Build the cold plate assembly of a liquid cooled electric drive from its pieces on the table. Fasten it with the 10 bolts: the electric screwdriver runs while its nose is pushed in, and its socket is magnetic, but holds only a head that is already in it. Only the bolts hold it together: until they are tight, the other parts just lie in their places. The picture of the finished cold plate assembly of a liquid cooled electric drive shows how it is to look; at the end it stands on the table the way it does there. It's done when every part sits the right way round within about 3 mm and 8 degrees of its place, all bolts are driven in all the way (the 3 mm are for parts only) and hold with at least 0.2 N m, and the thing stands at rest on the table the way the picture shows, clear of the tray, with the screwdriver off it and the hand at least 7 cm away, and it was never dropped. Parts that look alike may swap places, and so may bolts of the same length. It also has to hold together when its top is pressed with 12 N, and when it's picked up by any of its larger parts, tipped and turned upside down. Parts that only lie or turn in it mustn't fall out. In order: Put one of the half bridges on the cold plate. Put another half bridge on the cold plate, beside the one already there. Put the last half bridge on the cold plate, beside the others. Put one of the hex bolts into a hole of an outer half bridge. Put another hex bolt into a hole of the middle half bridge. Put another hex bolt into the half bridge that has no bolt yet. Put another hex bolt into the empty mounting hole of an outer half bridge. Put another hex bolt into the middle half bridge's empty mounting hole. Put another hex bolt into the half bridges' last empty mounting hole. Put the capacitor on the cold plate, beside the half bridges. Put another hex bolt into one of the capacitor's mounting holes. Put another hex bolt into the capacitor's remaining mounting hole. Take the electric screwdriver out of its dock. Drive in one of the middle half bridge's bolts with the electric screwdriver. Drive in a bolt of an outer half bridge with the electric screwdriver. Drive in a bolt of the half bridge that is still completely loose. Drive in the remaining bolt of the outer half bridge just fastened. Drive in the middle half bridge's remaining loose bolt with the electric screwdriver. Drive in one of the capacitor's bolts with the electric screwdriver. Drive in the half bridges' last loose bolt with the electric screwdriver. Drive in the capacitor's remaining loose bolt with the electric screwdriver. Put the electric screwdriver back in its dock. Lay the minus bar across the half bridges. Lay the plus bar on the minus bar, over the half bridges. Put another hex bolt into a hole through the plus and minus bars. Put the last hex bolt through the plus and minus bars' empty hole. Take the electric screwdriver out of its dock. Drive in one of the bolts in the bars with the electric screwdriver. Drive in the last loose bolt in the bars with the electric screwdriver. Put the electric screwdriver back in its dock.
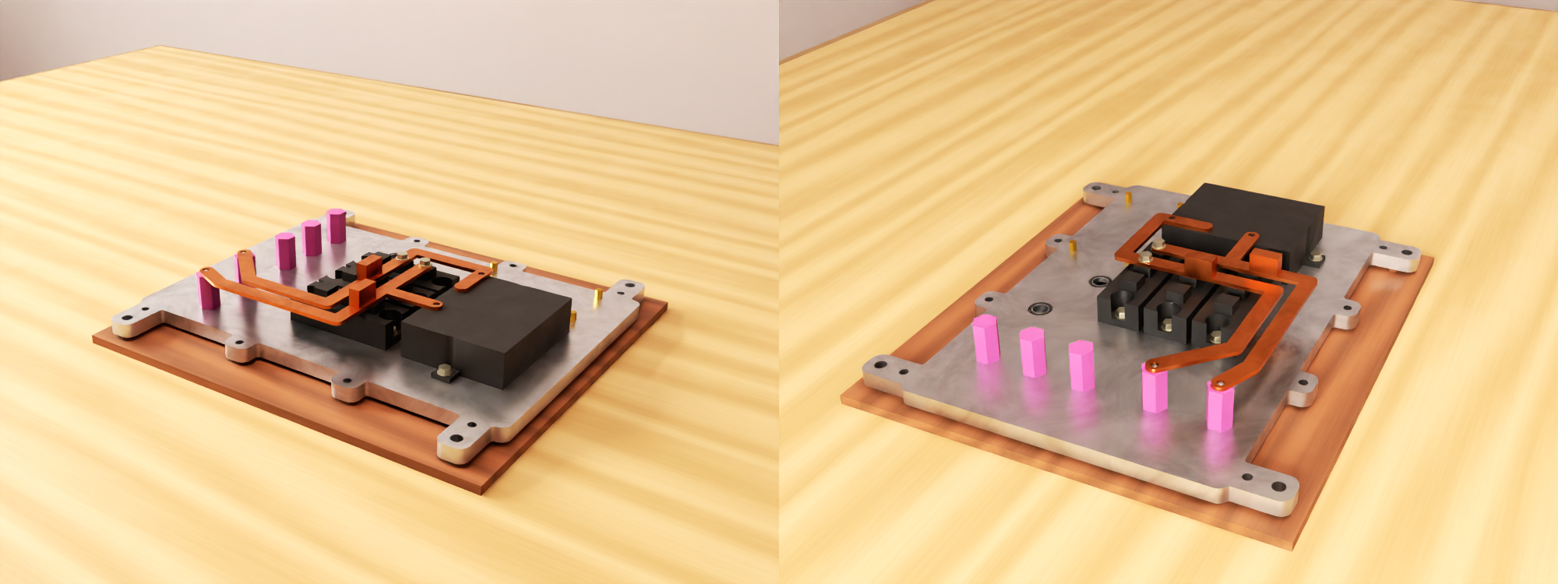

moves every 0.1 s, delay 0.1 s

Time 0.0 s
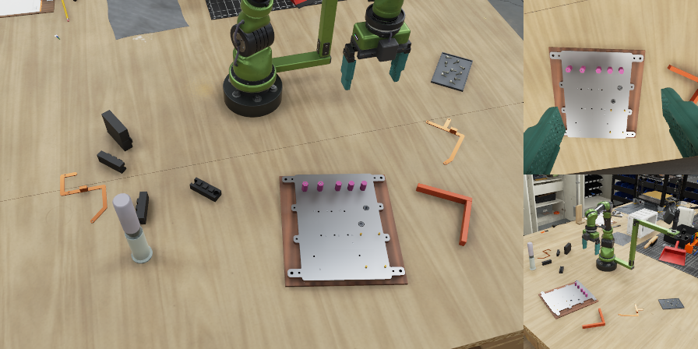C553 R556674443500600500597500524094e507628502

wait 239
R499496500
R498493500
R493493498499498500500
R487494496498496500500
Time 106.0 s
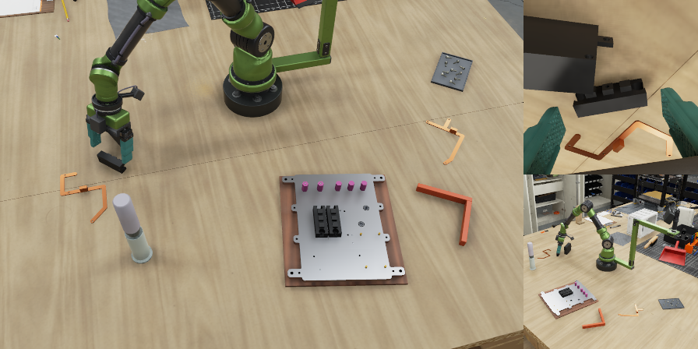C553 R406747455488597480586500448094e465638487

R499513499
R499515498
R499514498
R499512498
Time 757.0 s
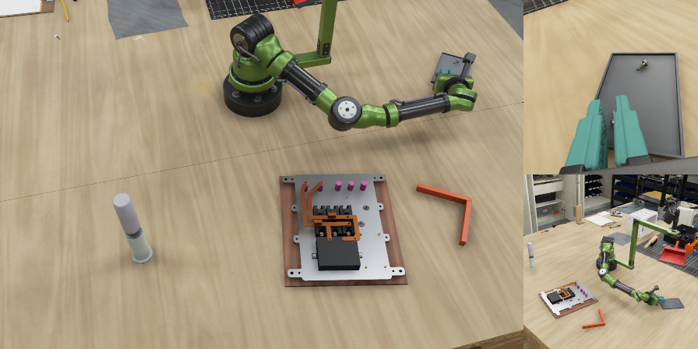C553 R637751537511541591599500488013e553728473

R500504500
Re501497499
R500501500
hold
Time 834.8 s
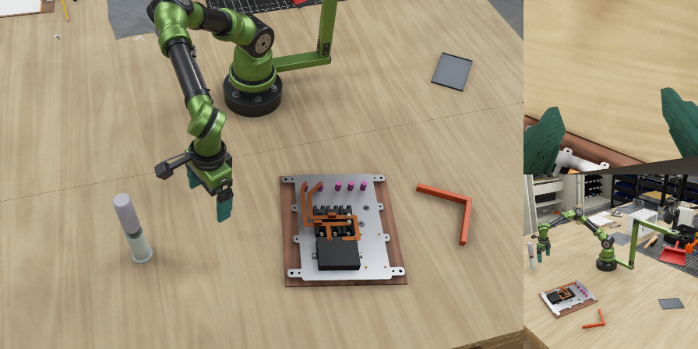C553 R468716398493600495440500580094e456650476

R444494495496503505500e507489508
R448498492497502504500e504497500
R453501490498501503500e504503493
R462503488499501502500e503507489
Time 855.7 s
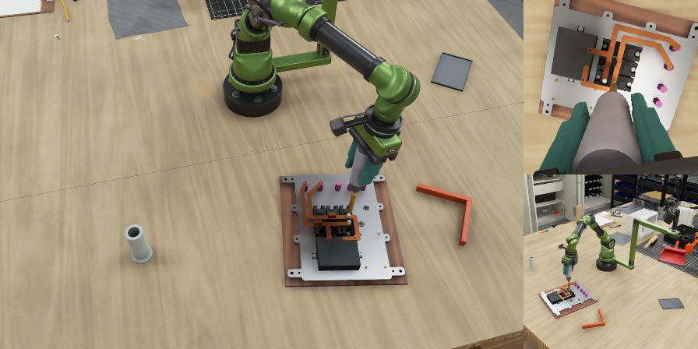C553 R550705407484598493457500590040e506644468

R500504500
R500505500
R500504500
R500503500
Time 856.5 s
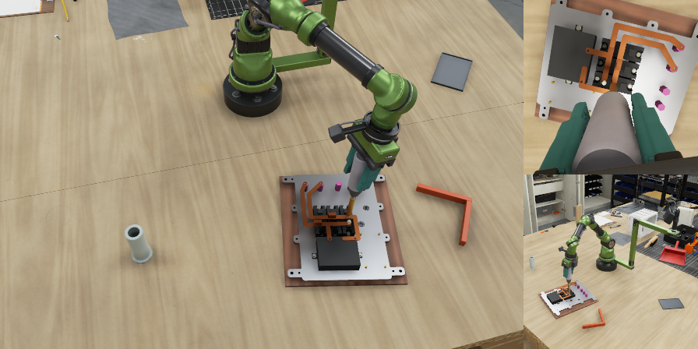C553 R550710407484598493457500590040e505645467

R500502500
R500503500
R499504500
R499505500
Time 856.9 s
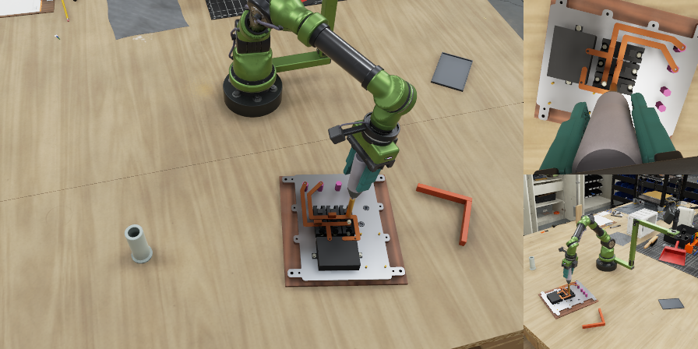C553 R550710407484598492457500590040e505645467

hold
R500504500
R500504500
R501504500
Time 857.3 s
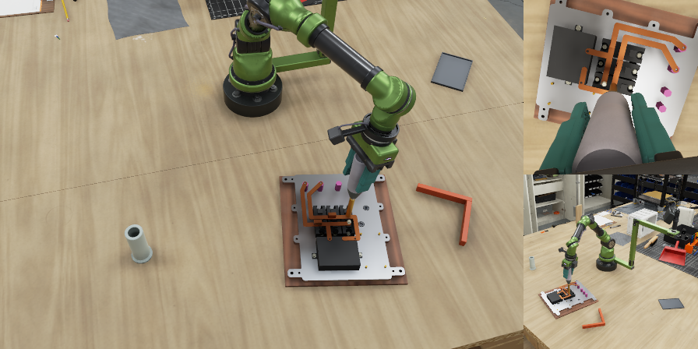C553 R550711407484598492457500590040e505645467

hold
R500504500
hold
R500504500
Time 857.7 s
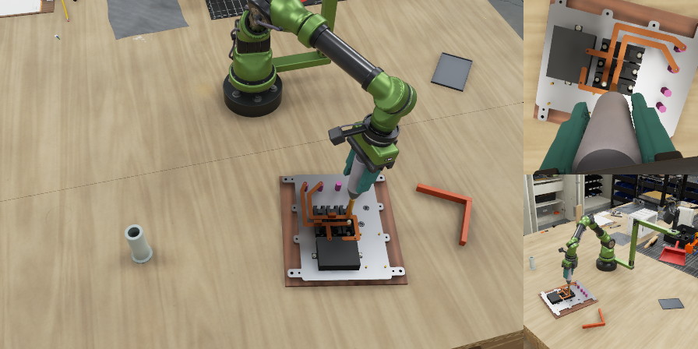C553 R550711407484598492457500590040e505645467

R500504500
hold
R499504500
hold
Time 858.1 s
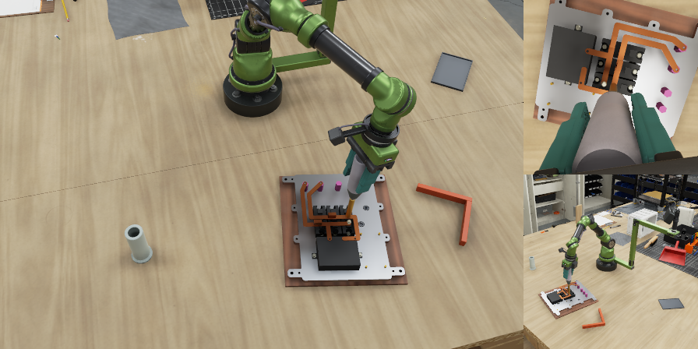C553 R550711407484598492457500590040e505645467

hold
R500504500
hold
R500504500
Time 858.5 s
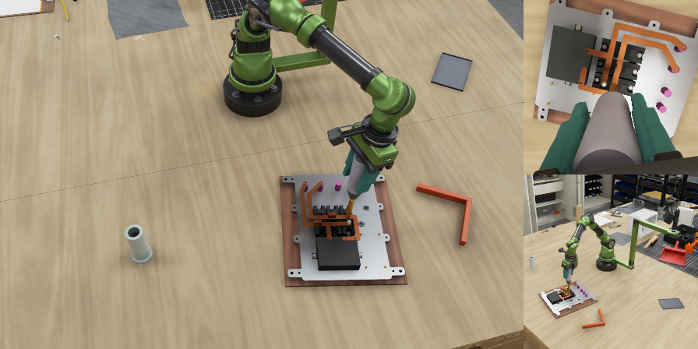C553 R550711407484598492457500590040e505645467

R500504500
hold
R500504500
hold
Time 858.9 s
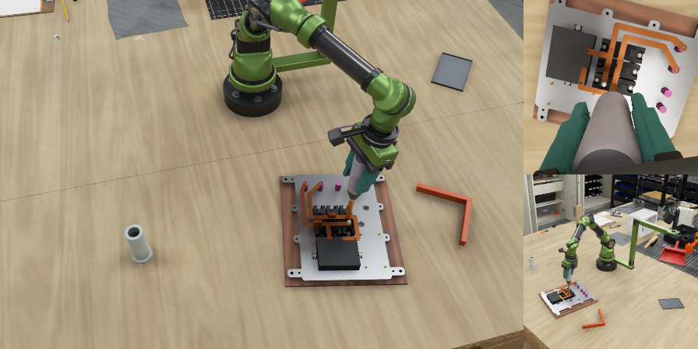C553 R550712407484598492457500590040e505645467

R500504500
hold
R500505500
hold
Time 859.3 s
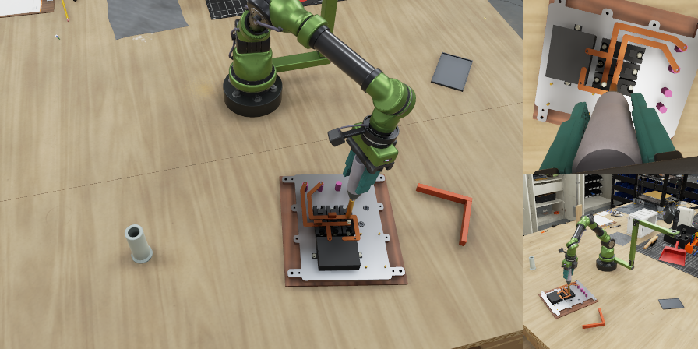C553 R550712407484598492457500590040e505645466

hold
hold
hold
hold
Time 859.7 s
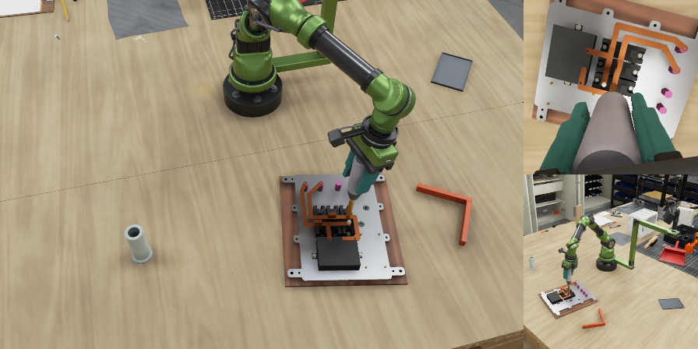C553 R550712407484598492457500590040e505645466

hold
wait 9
R501501500
R501496500
R500487500
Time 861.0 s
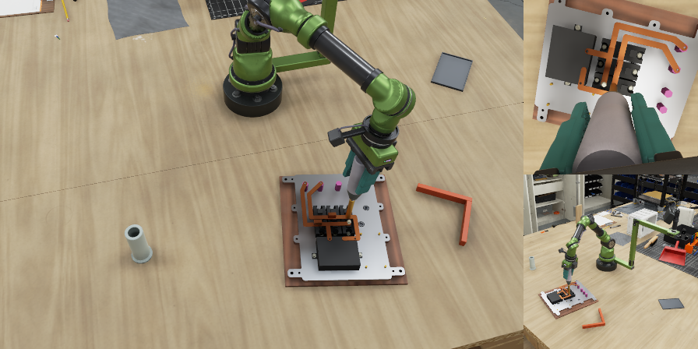C553 R550712407484598492457500590040e505646466

R501479498
R502472495
R503477492
R504486490
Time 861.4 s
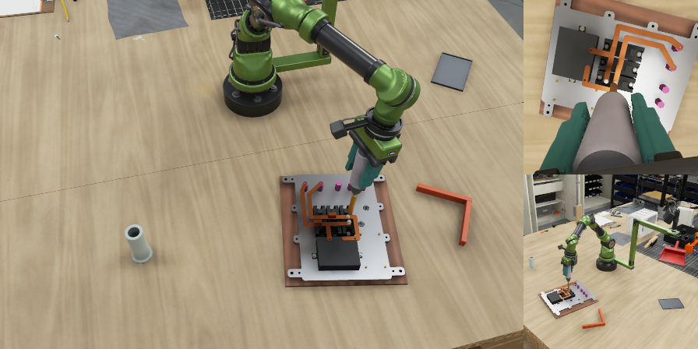C553 R551704406484598493457500590040e507645467

R504495490
hold
hold
hold
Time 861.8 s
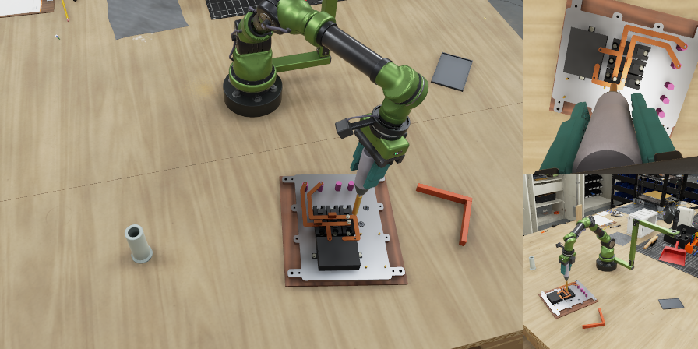C553 R552701402484598493457500590040e510648465

hold
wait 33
R499501500
R498504500
R498505500
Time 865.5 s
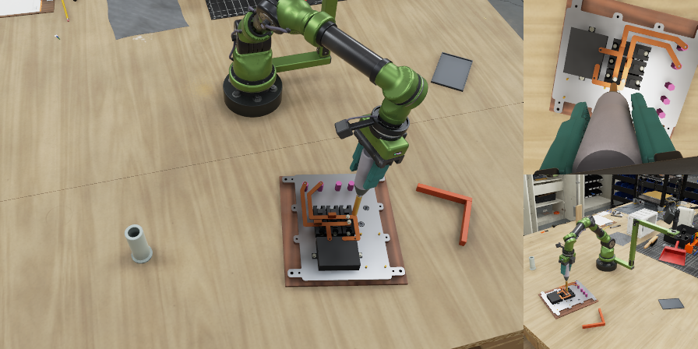C553 R552702402484598493457500590040e509647465

R498504500
R498504500
R498504500
R499505500e495501498
